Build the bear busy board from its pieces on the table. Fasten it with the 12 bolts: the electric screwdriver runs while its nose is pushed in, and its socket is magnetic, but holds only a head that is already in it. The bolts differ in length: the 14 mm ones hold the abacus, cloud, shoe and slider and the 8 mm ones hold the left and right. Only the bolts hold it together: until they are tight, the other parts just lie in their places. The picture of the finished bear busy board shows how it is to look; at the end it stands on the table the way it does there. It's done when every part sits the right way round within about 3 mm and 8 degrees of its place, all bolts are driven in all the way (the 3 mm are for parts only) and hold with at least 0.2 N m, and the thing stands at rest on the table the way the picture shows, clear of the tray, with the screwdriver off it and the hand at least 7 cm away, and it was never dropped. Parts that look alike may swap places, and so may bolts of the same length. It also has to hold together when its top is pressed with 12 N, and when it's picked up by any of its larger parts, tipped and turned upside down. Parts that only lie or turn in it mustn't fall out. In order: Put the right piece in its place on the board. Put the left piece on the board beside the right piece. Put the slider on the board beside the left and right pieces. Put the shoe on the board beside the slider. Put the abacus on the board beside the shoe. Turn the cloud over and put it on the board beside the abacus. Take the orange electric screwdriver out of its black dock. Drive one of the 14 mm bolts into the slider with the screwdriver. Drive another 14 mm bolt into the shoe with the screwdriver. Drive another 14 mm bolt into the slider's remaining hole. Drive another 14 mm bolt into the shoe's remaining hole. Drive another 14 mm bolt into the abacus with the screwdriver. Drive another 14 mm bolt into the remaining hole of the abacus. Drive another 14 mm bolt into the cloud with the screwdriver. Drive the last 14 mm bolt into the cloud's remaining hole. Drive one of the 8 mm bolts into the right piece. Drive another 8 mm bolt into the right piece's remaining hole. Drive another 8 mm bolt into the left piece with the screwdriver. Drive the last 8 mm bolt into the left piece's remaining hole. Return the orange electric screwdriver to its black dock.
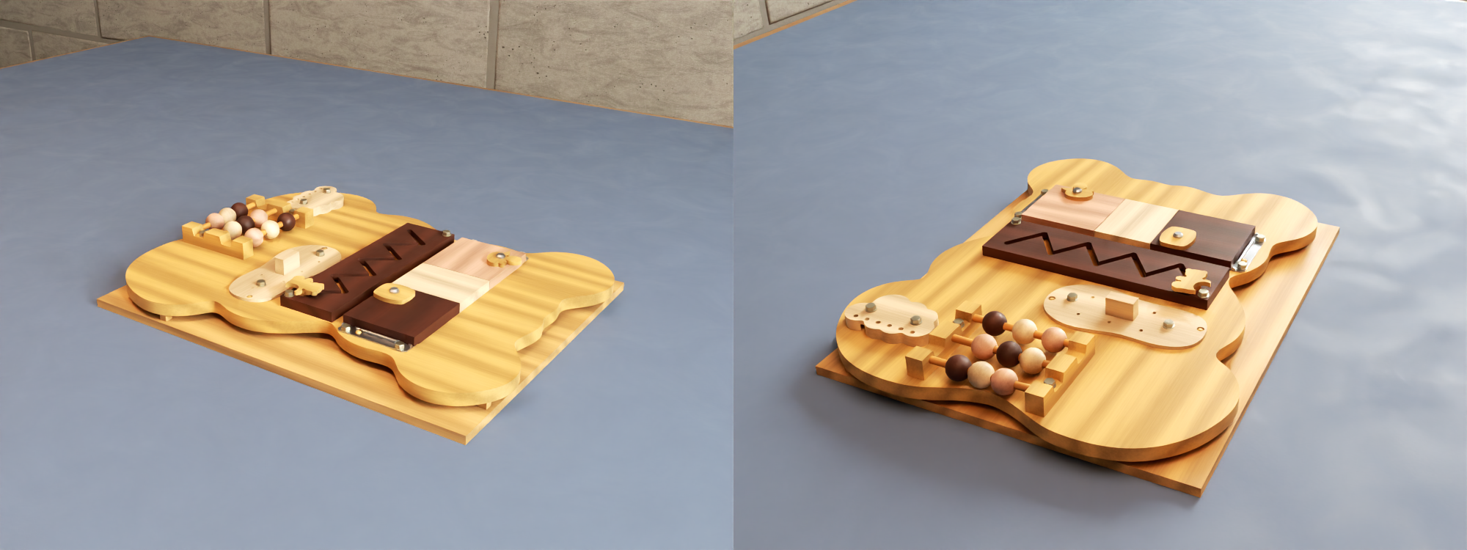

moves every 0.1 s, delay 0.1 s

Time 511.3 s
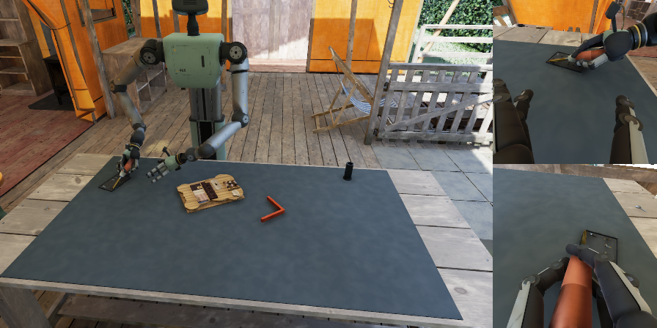C531 R330732622485551415401485508028t500486644i523496645m500531646r477500645e308643727 L377722614410542510511500599126t500576645i523398630m500426647r477398629e492669657

Rr500499500
hold
hold
Rr500498499
Rt500521489
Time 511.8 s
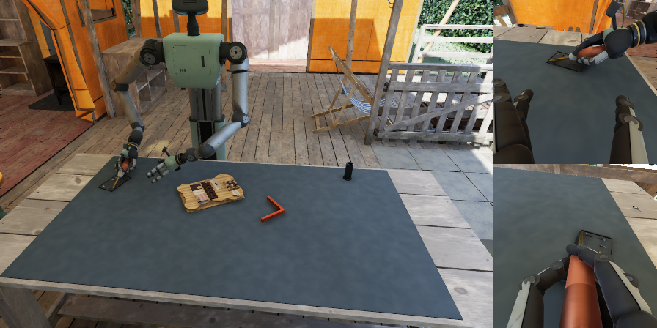C531 R329732622486551415401485507027t500486643i523496646m500531646r477500646e308642728 L377722614410542510511500599126t500576645i523398630m500426647r477398629e492669657

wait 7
R500498501
R500496502
R499494504
R499491506501500500500
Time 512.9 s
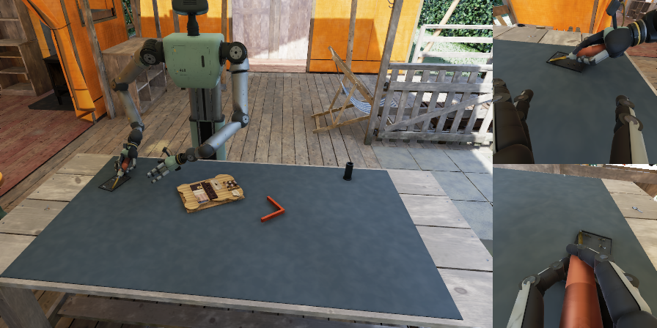C531 R328731623486551415401485507027t500486643i523496646m500531646r477500646e307641728 L377722614410542510511500599126t500576645i523398630m500426647r477398629e492669657

R500487507502499501500i500498499
R500483505503496505500
R498482500506491513500
R497483493510485520500
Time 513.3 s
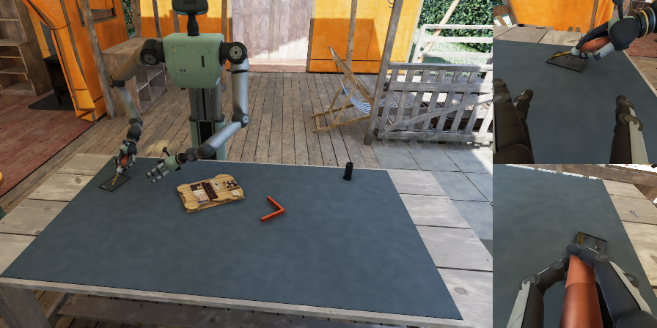C531 R328725625487554417403476499027t500486643i523496646m500531646r477500646e302634727 L377722614410542510511500599126t500576645i523398630m500426647r477398629e492669657

R497484486515479527500
R497484484518474532500
R497483484518471532500
R496483484518469530500
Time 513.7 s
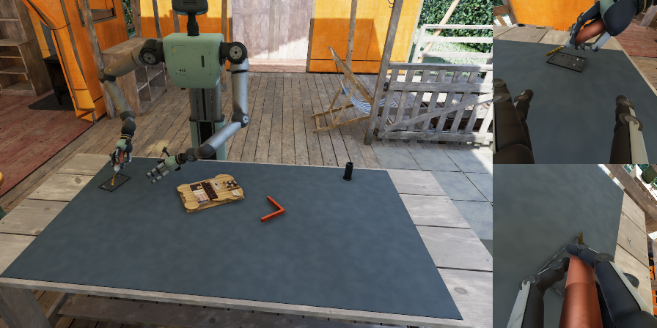C531 R326719618489569428430443457027t500486643i523496646m500531646r477500646e293623717 L377722614410542510511500599126t500576645i523398630m500426647r477398629e492669657

R495482484518468529500
R495482485517467527500
R495482485517464525500
R495483485518463523500
